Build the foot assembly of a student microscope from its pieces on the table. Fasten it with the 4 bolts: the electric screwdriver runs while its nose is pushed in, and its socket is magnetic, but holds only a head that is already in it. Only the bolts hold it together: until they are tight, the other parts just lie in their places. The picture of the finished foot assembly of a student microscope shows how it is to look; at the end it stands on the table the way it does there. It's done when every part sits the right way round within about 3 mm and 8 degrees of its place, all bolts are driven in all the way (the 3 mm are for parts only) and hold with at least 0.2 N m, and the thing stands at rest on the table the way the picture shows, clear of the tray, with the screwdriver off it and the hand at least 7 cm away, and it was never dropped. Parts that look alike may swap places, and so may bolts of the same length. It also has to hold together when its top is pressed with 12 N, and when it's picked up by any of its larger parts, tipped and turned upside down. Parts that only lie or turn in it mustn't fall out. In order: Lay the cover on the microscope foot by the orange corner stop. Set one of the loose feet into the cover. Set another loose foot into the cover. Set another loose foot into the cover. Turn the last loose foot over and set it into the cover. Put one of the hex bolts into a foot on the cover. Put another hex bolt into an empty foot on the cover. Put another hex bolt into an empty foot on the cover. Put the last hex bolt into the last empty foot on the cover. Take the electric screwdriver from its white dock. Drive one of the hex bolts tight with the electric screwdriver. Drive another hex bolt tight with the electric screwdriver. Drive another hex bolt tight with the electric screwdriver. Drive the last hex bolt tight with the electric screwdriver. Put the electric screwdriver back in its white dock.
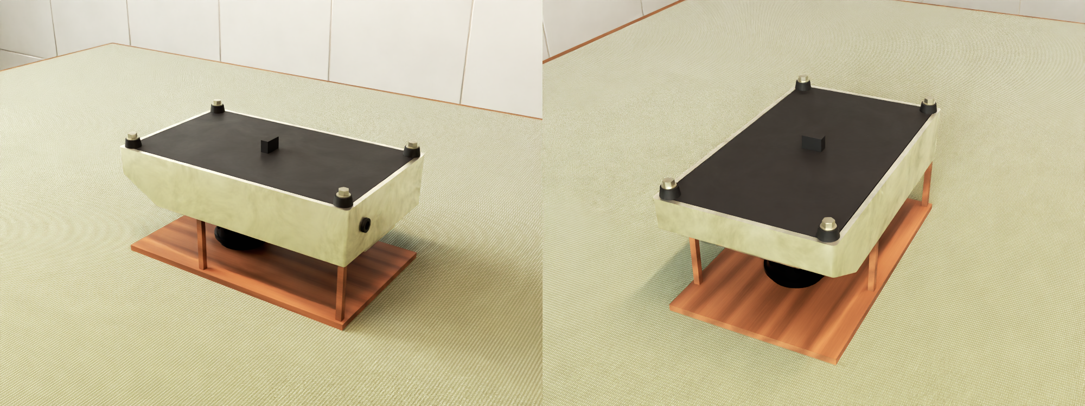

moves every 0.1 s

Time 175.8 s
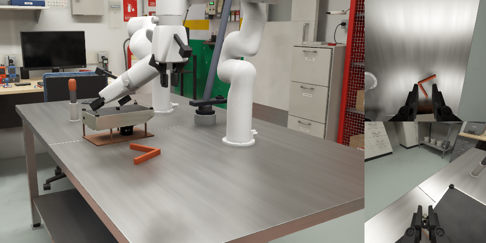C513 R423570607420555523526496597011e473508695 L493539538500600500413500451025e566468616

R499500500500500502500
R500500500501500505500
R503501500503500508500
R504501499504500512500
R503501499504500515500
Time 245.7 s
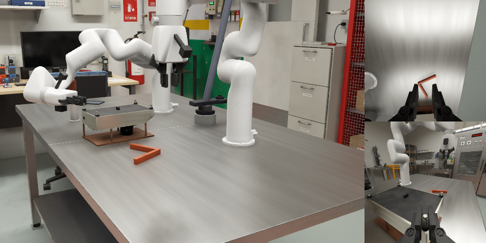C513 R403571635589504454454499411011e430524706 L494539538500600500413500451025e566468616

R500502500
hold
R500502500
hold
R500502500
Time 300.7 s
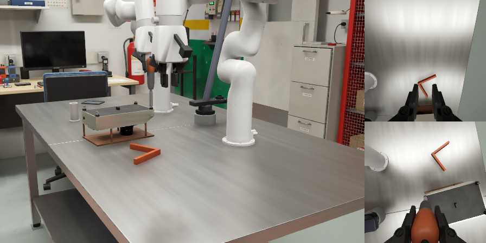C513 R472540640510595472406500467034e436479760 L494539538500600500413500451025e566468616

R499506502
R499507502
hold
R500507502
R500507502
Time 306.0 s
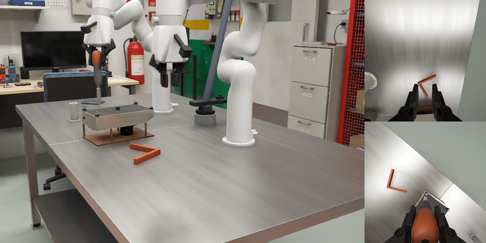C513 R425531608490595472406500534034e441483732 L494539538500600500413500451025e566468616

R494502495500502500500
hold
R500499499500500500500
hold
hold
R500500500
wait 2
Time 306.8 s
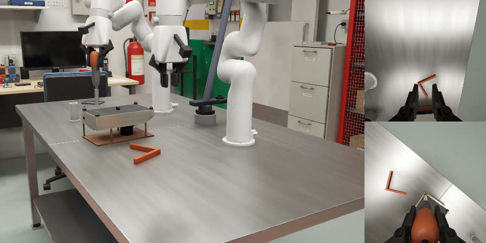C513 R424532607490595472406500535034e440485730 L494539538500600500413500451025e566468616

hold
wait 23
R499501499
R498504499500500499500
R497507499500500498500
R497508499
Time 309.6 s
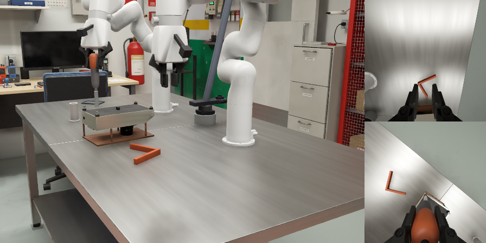C513 R423534607491596472406502535034e439485730 L494539538500600500413500451025e566468616

R498508499500500499500
R499507500500500499500
R499504500
R499502500
R501501500
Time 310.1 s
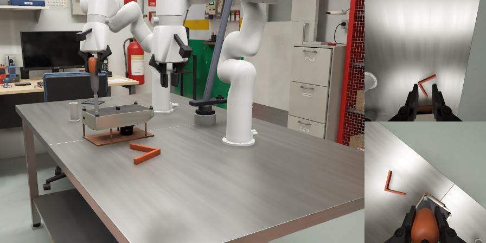C513 R423537607492596472407503535034e438486730 L494539538500600500413500451025e566468616

R501501500
R500501501
R500501501
R500501501
R501501501
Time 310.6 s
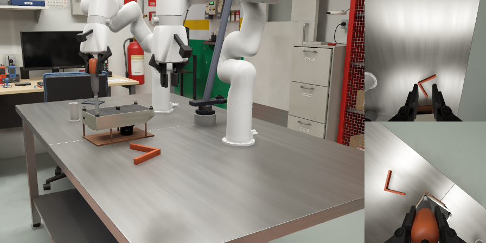C513 R423538607492596472407503535034e438486730 L494539538500600500413500451025e566468616

R500502501
R500504501
R500503501
R500504501
R501504501
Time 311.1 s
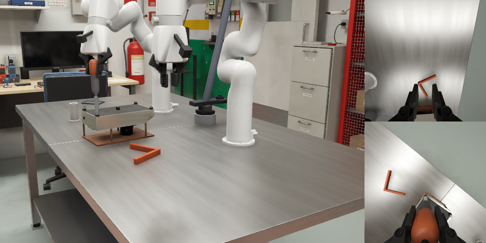C513 R423539607492595471407503535034e438486731 L494539538500600500413500451025e566468616

hold
R501505501
R500504501
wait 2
R501502500501500500500
R502499499501500502500
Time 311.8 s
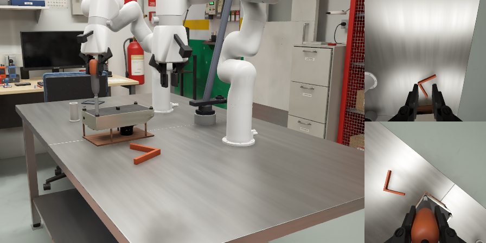C513 R423539607491595472407502535034e438485731 L494539538500600500413500451025e566468616

R503498499
hold
hold
hold
hold
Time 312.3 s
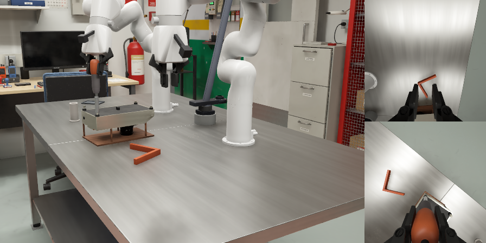C513 R424538607490595472407501535034e439485730 L493539538500600500413500451025e566468616

Re538482495
R500499499
R501496500
R496505502
R499502501
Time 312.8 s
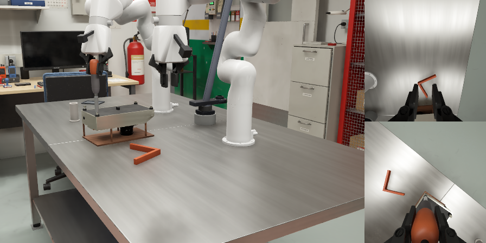C513 R424539607491596472407501536034e448481729 L493539538500600500413500451025e566468616

R502504500
R501505500
R500506501
R500506501
R500507502
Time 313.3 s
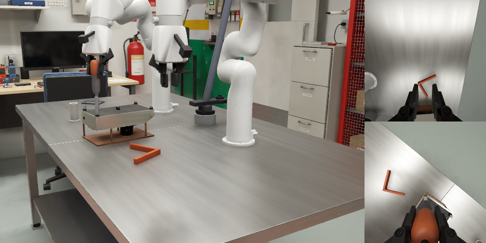C513 R424539607490595472407501535034e448481730 L494539538500600500413500451025e566468616

hold
R500507502
R500507501
R500508501
hold
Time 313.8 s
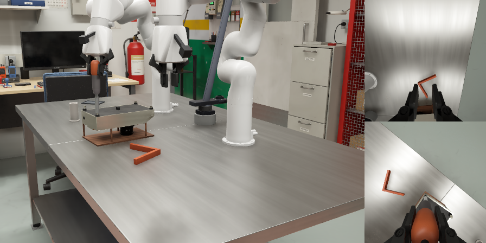C513 R424539607490595471406501535034e449480730 L494539538500600500413500451025e566468616

R499508501
hold
R499508501
R500508501
R500509501
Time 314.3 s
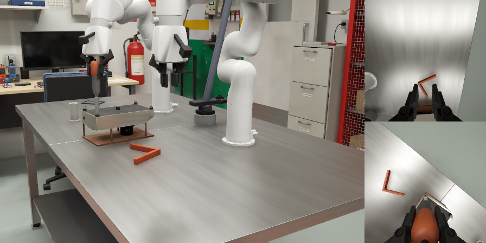C513 R424540607490595471406501535034e449480730 L494539538500600500413500451025e566468616

hold
hold
hold
hold
R500509501
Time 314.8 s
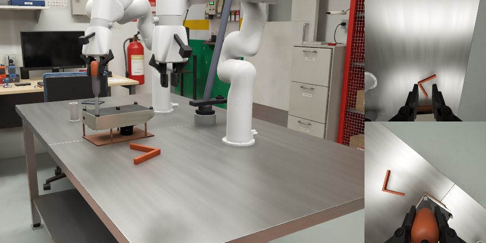C513 R424540607490595471406501535034e449480730 L494539538500600500413500451025e566468616

hold
hold
hold
R499509501
hold
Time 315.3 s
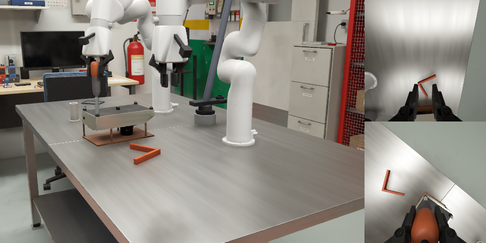C513 R424541607490595471406501535034e448480730 L494539538500600500413500451025e566468616

hold
R500508502
hold
R500509501
hold
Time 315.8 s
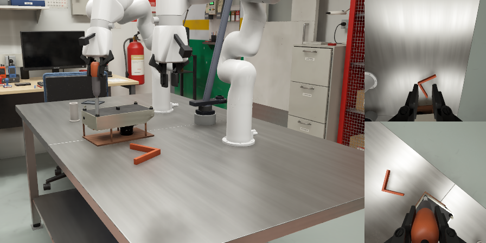C513 R424541607490595471406501535034e449480730 L494539538500600500413500451025e566468616

hold
hold
R500509502
hold
hold
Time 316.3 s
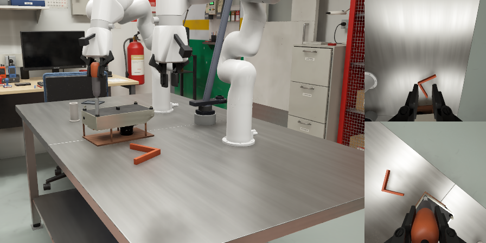C513 R424541607490595471406501535034e449480730 L494539538500600500413500451025e566468616

hold
R499509501
hold
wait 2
R500509502
hold
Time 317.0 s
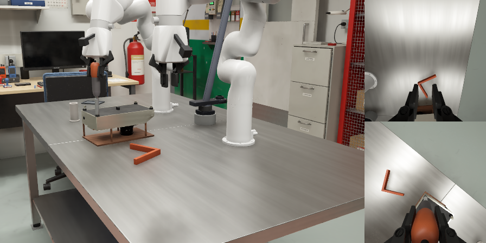C513 R424541607490595471406501535034e448480730 L494539538500600500413500451025e566468616

hold
Re526493493
hold
hold
R499510501
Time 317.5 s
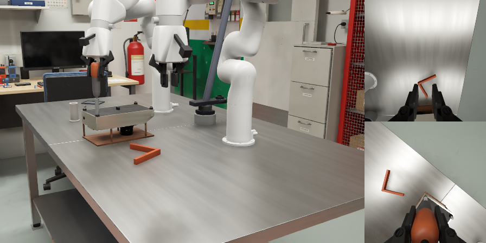C513 R424541607490595471406501535034e455478729 L494539538500600500413500451025e566468616

R499509501
R500506501
R500501502
R499493502
R495487507
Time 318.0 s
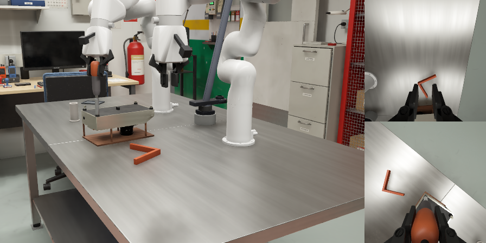C513 R424540607490595471406501535034e455478729 L494539538500600500413500451025e566468616

R487481518
R479477530
R473484538
R474491540
R473492538
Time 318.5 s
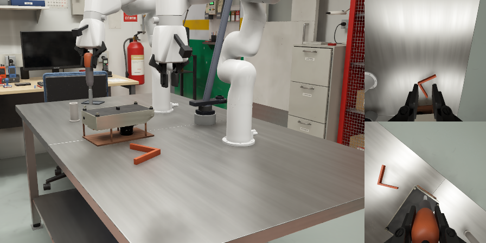C513 R414533622490595472406501535034e459473739 L494539538500600500413500451025e566468616

R477493533
R483498525
R488498517
R494500509
R497501505
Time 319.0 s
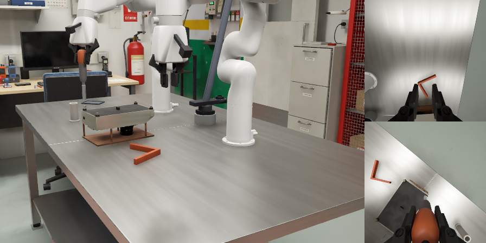C513 R406532634490595472406501535034e463470745 L493539538500600500413500451025e566468616

R499501502
hold
hold
hold
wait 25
R500499500500499500500
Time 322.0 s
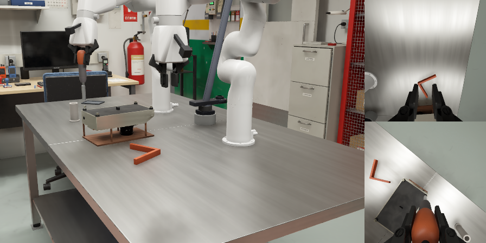C513 R406532634490595472406501535034e463470745 L493539538500600500413500451025e566468616

R500498500500493500500
R499498500500486500500
R499498500501482500500
R500498500501482500500
R500497499501482501500
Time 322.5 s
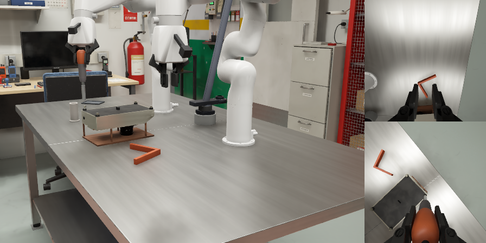C513 R406532634496596471401500513034e461471744 L494539538500600500413500451025e566468616

R499498500501482501500
R500499500501482500500
R500498500501484500500
R499498500500490500500
hold
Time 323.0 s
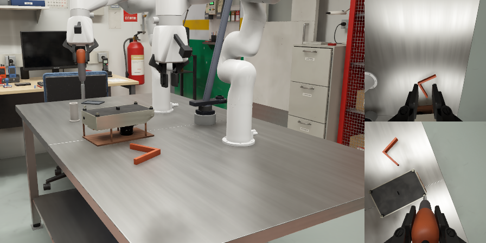C513 R405531634503596473401499485034e458472743 L494539538500600500413500451025e566468616

hold
hold
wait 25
R501500501
R505504503499499502500
R509508505498499505500
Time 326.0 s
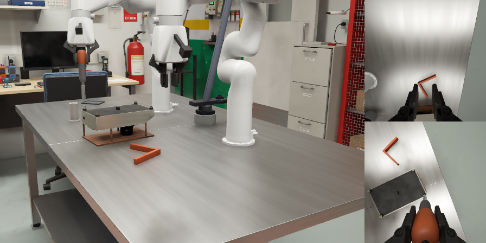C513 R406532635502596471401498484034e459472744 L494539538500600500413500451025e566468616

R511510506496500507500
R511510506496500507500
R508508506496500505500
R506506504497500503500
R502503502
